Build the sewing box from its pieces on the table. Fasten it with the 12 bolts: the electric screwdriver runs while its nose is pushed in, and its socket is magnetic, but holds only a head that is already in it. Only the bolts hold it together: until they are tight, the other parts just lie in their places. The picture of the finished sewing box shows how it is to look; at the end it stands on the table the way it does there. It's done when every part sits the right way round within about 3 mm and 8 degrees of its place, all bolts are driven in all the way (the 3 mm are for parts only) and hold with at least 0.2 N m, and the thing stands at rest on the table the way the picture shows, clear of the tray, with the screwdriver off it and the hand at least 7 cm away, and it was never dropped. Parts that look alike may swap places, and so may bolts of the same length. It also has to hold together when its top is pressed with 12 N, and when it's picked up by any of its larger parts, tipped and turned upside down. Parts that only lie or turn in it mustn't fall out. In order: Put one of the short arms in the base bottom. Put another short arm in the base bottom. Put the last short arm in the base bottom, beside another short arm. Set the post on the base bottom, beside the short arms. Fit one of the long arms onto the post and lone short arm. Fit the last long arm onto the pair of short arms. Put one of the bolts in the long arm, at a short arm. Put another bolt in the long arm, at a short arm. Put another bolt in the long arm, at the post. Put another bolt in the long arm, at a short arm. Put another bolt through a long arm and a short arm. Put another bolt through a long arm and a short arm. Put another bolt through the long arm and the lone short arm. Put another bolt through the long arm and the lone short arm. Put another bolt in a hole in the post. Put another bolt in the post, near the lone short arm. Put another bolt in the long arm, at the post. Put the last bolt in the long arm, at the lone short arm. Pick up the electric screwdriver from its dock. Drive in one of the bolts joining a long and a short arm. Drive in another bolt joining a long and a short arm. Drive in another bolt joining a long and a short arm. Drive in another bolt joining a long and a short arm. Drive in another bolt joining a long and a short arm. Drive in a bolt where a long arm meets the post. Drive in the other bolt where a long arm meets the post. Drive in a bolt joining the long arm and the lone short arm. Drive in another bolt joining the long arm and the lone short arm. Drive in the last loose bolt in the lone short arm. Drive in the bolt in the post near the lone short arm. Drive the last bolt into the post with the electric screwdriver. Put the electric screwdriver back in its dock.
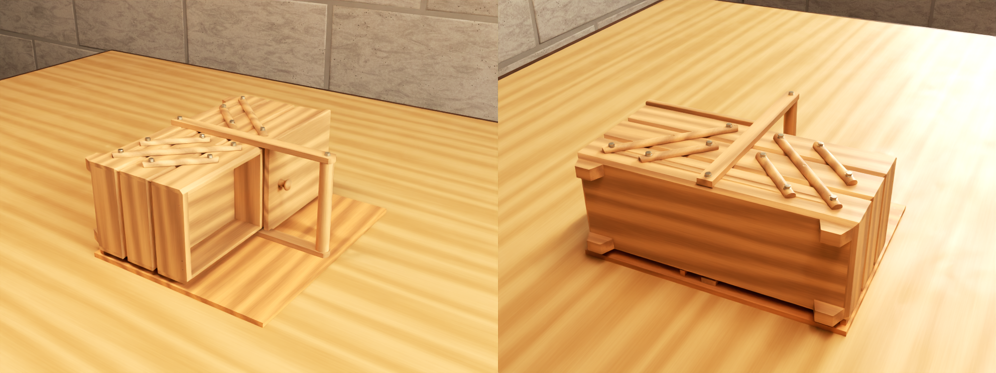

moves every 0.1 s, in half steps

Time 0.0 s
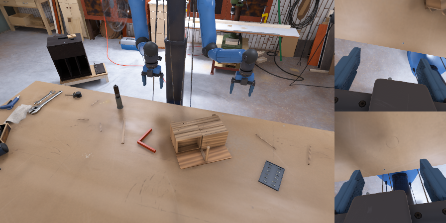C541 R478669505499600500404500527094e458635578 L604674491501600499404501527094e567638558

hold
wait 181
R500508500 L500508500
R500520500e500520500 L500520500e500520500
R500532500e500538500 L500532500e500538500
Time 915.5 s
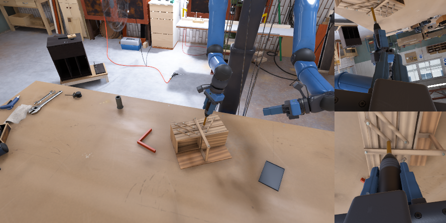C541 R551673453482598499541507409033e568629531 L605646420416547527452460422010e666615482

hold
R499506503
hold
hold
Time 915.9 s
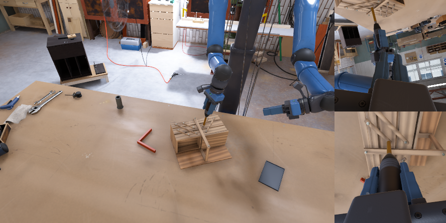C541 R551673453482598499542507410033e568629531 L605646420416547527452460422010e666615482

hold
hold
R500506500500500500500
hold
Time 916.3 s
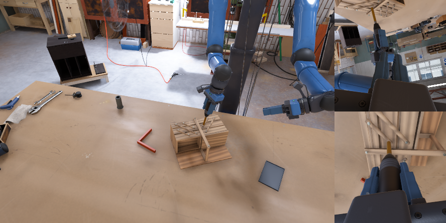C541 R551673453481598500542508409033e568629531 L605646420416547527452460422010e666615482

hold
hold
hold
hold
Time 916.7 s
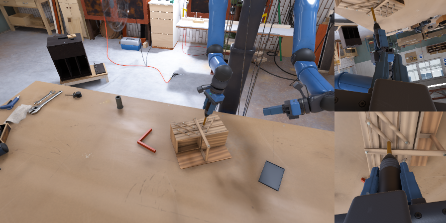C541 R551673453481598500542508409033e568629531 L605646420416547527452460422010e666615482

hold
hold
R500504500
hold
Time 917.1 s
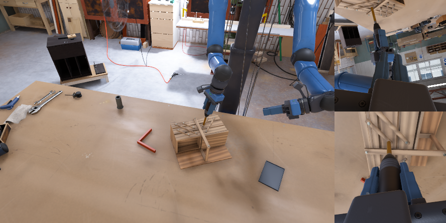C541 R551673453481598500542508409033e568629531 L605646420416547527452460422010e666615482

hold
hold
hold
hold
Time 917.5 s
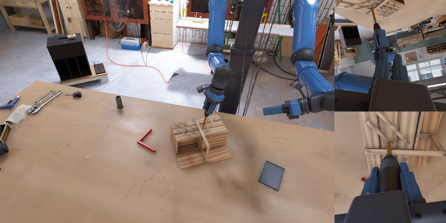C541 R551673453481598500542508409033e568629531 L605646420416547527452460422010e666615482

R501504502
R499504503497500497500
hold
R499506503499500496500
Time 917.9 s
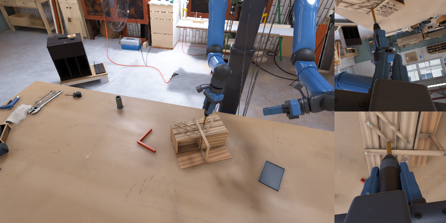C541 R550673453482598499542506409033e568630532 L605646420416547527452460422010e666615482

R499506503499500496500
R499506503499500496500
R499506503499500496500
R499506503499500496500
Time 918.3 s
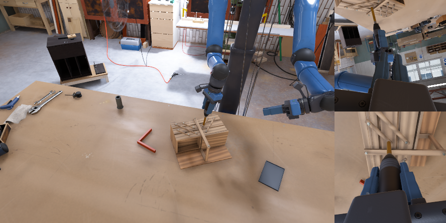C541 R550674454484599497542504409033e567630533 L605646420416547527452460422010e666615482

R499506503499500496500
hold
R499506503499500496500
hold
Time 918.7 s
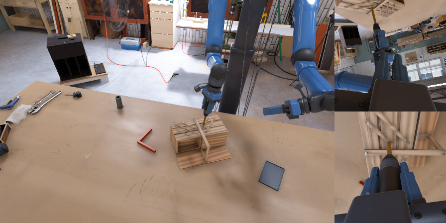C541 R549674454486599496542502409033e567631534 L605646420416547527452460422010e666615482

R499506503499500496500
hold
R499506503499500496500
R499506503
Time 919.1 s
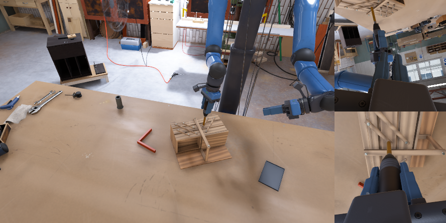C541 R549674455488599494542500409033e566631535 L605646420416547527452460422010e666615482

R498506501499500498500
hold
R500506500
hold
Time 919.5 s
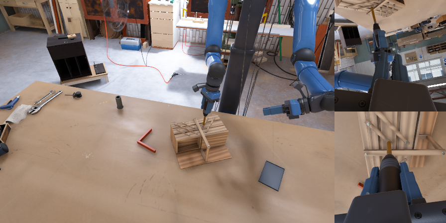C541 R549674455488599494542499409033e566631536 L605646420416547527452460422010e666615482

hold
hold
R500506500
hold
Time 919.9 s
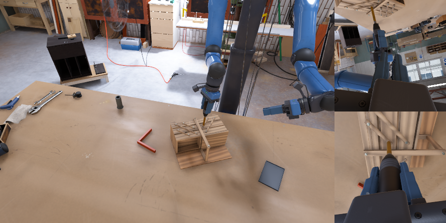C541 R549674455488599494542499409033e566631536 L605646420416547527452460422010e666615482

R500506500
R500508500
hold
hold
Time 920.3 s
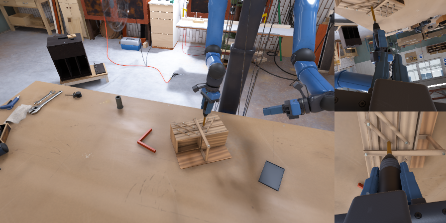C541 R549675455488599494542499409033e566631536 L605646420416547527452460422010e666615482

hold
hold
hold
hold
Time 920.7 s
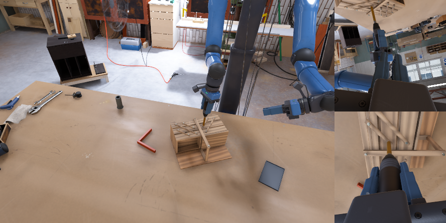C541 R549675455488599494543500410033e566631536 L605646420416547527452460422010e666615482

R500506500
hold
hold
hold
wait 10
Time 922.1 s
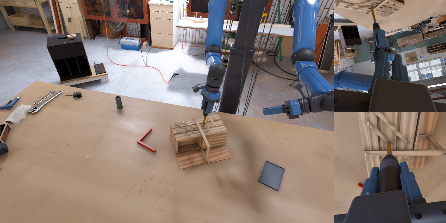C541 R549675455488599494542499409033e566631536 L605646420416547527452460422010e666615482

hold
hold
hold
hold
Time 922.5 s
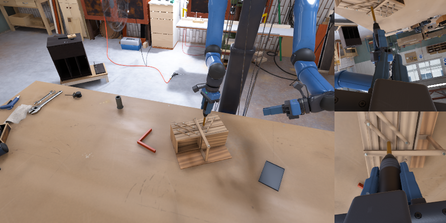C541 R549675455488599494542499409033e566631536 L605646420416547527452460422010e666615482

hold
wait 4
R500498500
R500484500
R495476509
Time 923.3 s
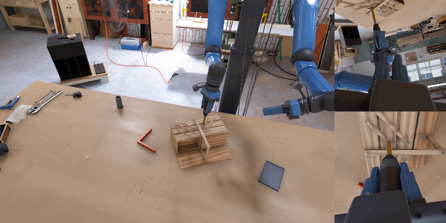C541 R549673455488599494542499409033e566631536 L605646420416547527452460422010e666615482

R486470523
R473476541502500499500
R466482555501500497500
R468486549
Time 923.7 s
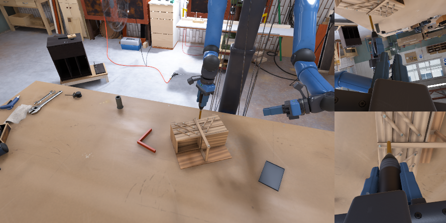C541 R542668464490599494542499409033e565633541 L605646420416547527452460422010e666615482

R476492536502500499500
R487496520
hold
hold
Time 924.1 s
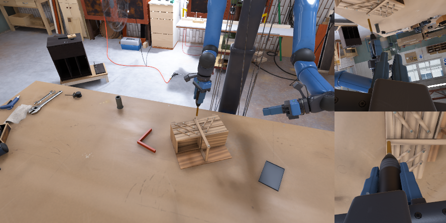C541 R540668468490599495542500409033e564635544 L605646420416547527452460422010e666615482

hold
R501496502
hold
hold
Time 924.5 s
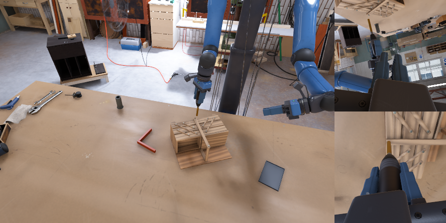C541 R540668468490599495542500409033e564635544 L605646420416547527452460422010e666615482

hold
hold
hold
hold
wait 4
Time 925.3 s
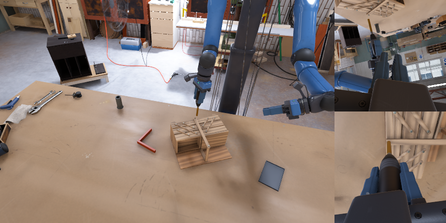C541 R540668468490599495542500409033e564635544 L605646420416547527452460422010e666615482

hold
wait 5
R501502502497500503500
R499506503496500506500
R498508505494500507500
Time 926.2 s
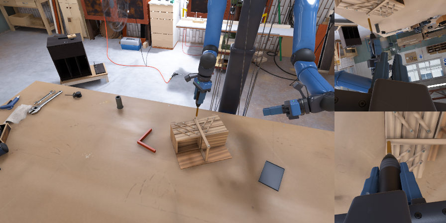C541 R540669468488599494542499409033e565635546 L605646420416547527452460422010e666615482

R498506505494500507500
R499508503495500504500
R501510502
R501508502
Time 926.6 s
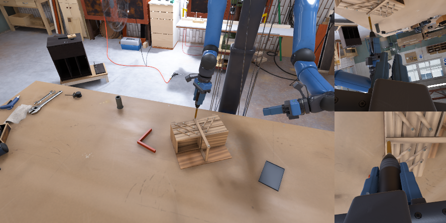C541 R539671468485598490542498409033e566636549 L605646420416547527452460422010e666615482

hold
R500500500
hold
R500500500
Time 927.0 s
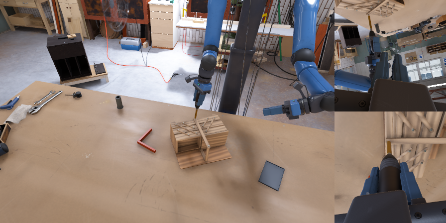C541 R539672468485598491542498409033e566636549 L605646420416547527452460422010e666615482

hold
R497500499
R495500498503500497500
R494500496504500494500
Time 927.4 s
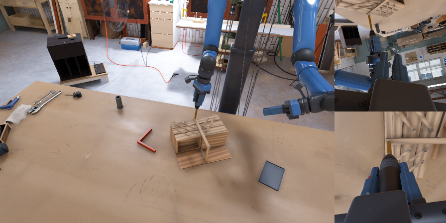C541 R539672468486599491542498409033e565636548 L605646420416547527452460422010e666615482

R494500496504500494500
R495500498505500496500
R495502498503500497500
R497502499
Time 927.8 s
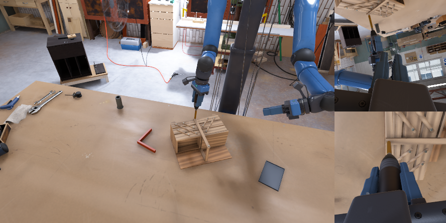C541 R538672467490599495542499409033e564635545 L605646420416547527452460422010e666615482

R500504500
hold
hold
R500506500
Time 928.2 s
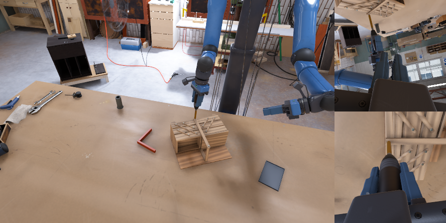C541 R538672467490599495542499409033e564635545 L605646420416547527452460422010e666615482

hold
R498506501
R498506501500500500500
hold
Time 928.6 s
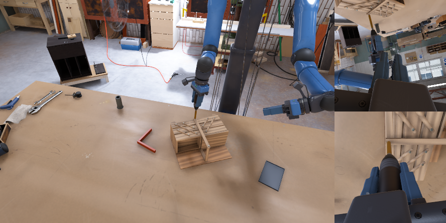C541 R537673467490599495542499409033e563635545 L605646420416547527452460422010e666615482

hold
R500506500
hold
hold
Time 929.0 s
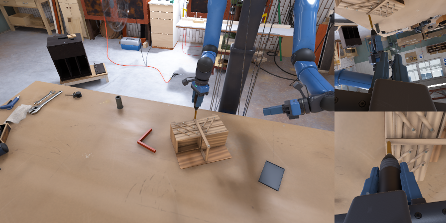C541 R538673467490599495542500409033e564635545 L605646420416547527452460422010e666615482

hold
hold
hold
hold
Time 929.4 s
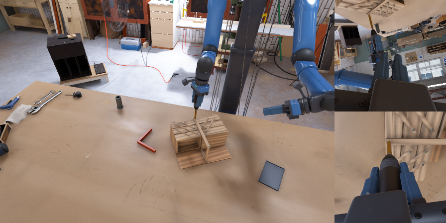C541 R538673467490599495542500409033e564635545 L605646420416547527452460422010e666615482

hold
hold
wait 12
R500506500
hold
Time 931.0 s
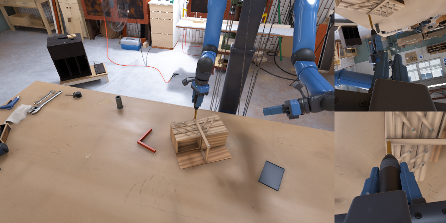C541 R538673467490599495542500409033e564635545 L605646420416547527452460422010e666615482

R501506502
hold
R500506500
hold
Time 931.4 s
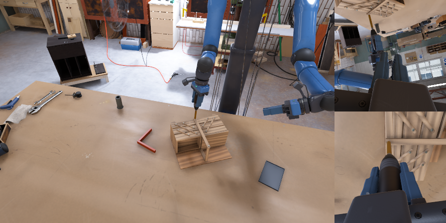C541 R538673467490599495542500409033e564635545 L605646420416547527452460422010e666615482

R500508500
hold
hold
hold
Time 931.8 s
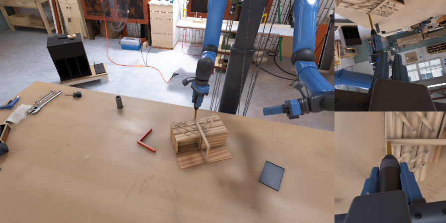C541 R538673467490599495542500409033e564635545 L605646420416547527452460422010e666615482

R498506501
R498508501
hold
hold
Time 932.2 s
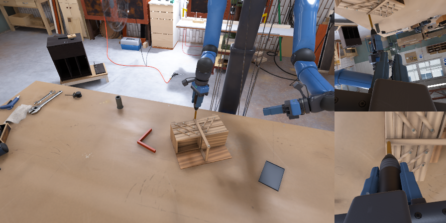C541 R538674467490599495542500409033e564635545 L605646420416547527452460422010e666615482

R500506500
hold
R501506502
hold
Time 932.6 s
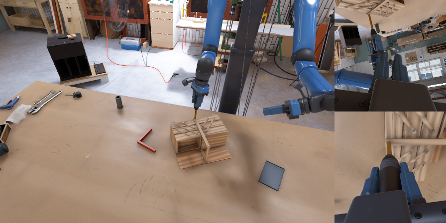C541 R538674467490599495542499409033e564635545 L605646420416547527452460422010e666615482

hold
hold
R498508501
hold
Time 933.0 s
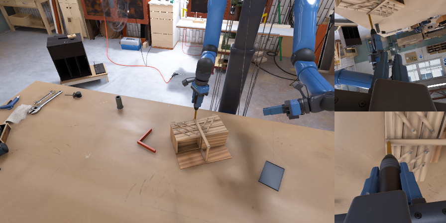C541 R538674467490599495542499409033e564635545 L605646420416547527452460422010e666615482

hold
R501508502
hold
hold
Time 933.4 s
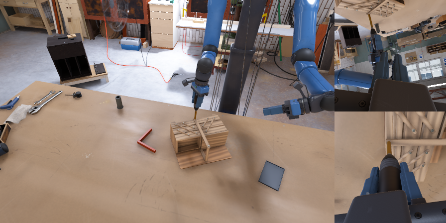C541 R538674467490599495542499409033e564635545 L605646420416547527452460422010e666615482

hold
hold
hold
hold
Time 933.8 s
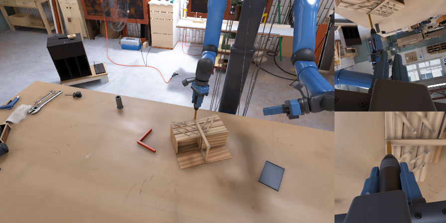C541 R538674467490599495542499409033e564635545 L605646420416547527452460422010e666615482

hold
hold
hold
hold
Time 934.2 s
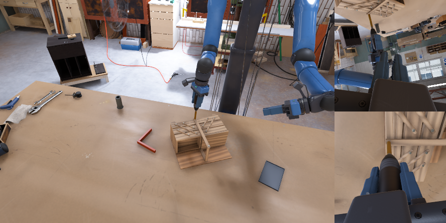C541 R538674467490599495542499409033e564635545 L605646420416547527452460422010e666615482

hold
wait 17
R501502502
R500488500
R502478495
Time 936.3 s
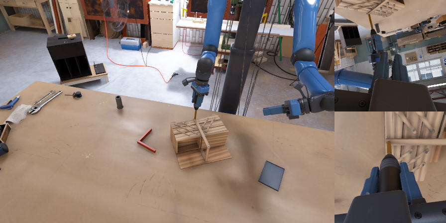C541 R538673467490599495542499409033e564635545 L605646420416547527452460422010e666615482

R509474473502496499500
R517478450502492499500
R522484426500488500500
R525490412498486501500
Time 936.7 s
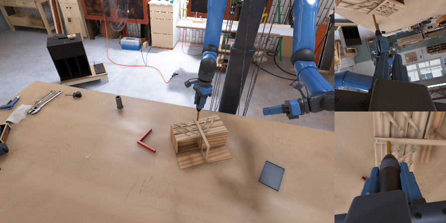C541 R541669457490599495547500412033e563631535 L605646420416547527452460422010e666615482

R527494405498486501500
R524496404498486501500
R525494406499486498500
R526494410499486498500
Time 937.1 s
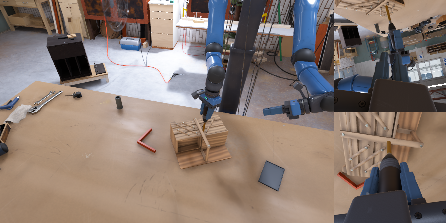C541 R546669436491599494556500417033e563620518 L605646420416547527452460422010e666615482

R526492414498486501500
R524492426498488501500
R517492446497492499500
R509494468497494499500
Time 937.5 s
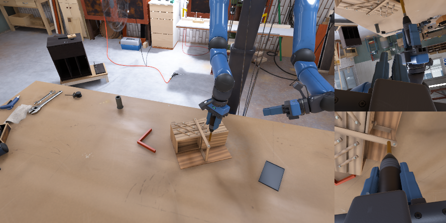C541 R551668419492599494563500422033e564607503 L605646420416547527452460422010e666615482

R503496486
hold
hold
hold
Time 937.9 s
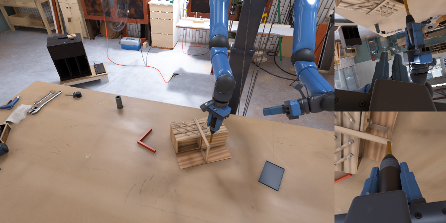C541 R552668418492599493564499423033e564605501 L605646420416547527452460422010e666615482

hold
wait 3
R501498502
hold
hold
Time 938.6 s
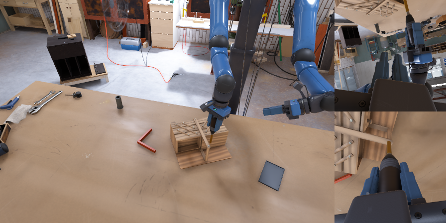C541 R552668418492599493564499423033e564605502 L605646420416547527452460422010e666615482

hold
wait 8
R502500499499500503500
R502504499496500506500
R504506499495500509500
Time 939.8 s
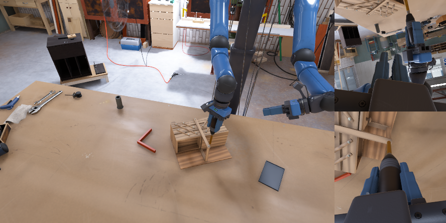C541 R552669417489599491564500423033e565606502 L605646420416547527452460422010e666615482

R504506500495500509500
R503508501
R500508500499500503500
R500504500
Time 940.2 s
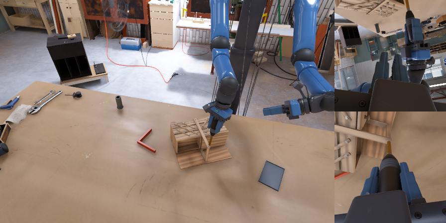C541 R552671417485598489564501423033e566607503 L605646420416547527452460422010e666615482

R501502502
R500502500
hold
R498500501
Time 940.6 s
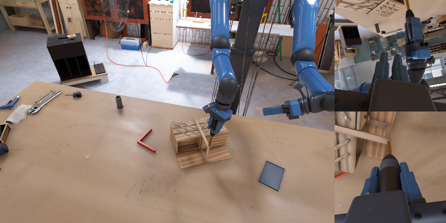C541 R552672417485598489564501423033e566607503 L605646420416547527452460422010e666615482

hold
R498502501
R498504501
R498506501
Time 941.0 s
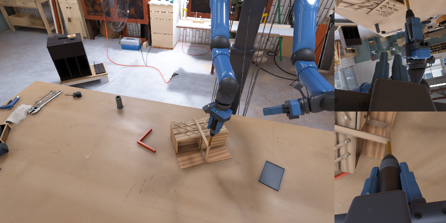C541 R552672417486598489564501423033e566606503 L605646420416547527452460422010e666615482

hold
R498508501
hold
hold
